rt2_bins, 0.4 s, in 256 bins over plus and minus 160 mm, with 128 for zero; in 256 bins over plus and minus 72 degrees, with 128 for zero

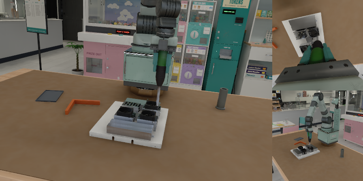R 375 94 233, 0 0 -100, 1 100 0, 37. Camera 1210 152 428, -93 -17 -33, -20 98 7

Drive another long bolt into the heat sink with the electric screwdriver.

0 128 128 128 128 128 128 182
